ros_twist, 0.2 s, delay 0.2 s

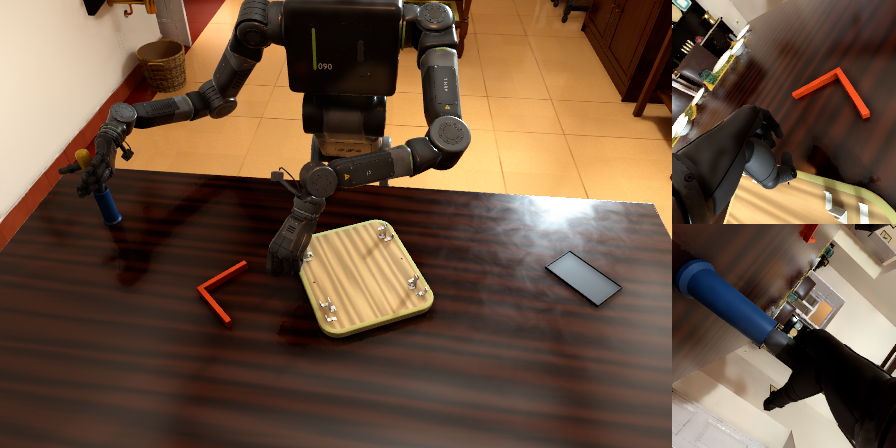R 379 -635 160, 76 -64 -9, 63 76 -13, 86, tips 15 -2 126, 21 98 126, 4 100 126, -12 102 122, -28 101 104. L 541 -78 80, 0 0 -100, -87 50 0, 13, tips 17 -27 106, 17 -67 108, 6 -43 74, -10 -40 66, -21 -39 60. Base. Camera 1301 122 943, -73 -8 -68, -11 99 -1

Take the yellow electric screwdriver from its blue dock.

right_twist: {linear: {x: 0.004, y: -0.003, z: 0.001}, angular: {x: 0.00, y: 0.00, z: 0.00}}
right_gripper: {position: 0.094}
right_thumb: {thumb_x: 0.000, thumb_y: 0.000, thumb_z: 0.000}
right_index: {index_x: 0.000, index_y: 0.000, index_z: 0.000}
right_middle: {middle_x: 0.000, middle_y: 0.000, middle_z: 0.000}
right_ring: {ring_x: 0.000, ring_y: 0.000, ring_z: 0.000}
right_little: {little_x: 0.000, little_y: 0.000, little_z: 0.000}
left_twist: {linear: {x: 0.000, y: 0.000, z: 0.000}, angular: {x: 0.00, y: 0.00, z: 0.00}}
left_gripper: {position: 0.013}
left_thumb: {thumb_x: 0.000, thumb_y: 0.000, thumb_z: 0.000}
left_index: {index_x: 0.000, index_y: 0.000, index_z: 0.000}
left_middle: {middle_x: 0.000, middle_y: 0.000, middle_z: 0.000}
left_ring: {ring_x: 0.000, ring_y: 0.000, ring_z: 0.000}
left_little: {little_x: 0.000, little_y: 0.000, little_z: 0.000}
cmd_vel: {linear: {x: 0.000, y: 0.000}, angular: {z: 0.00}}
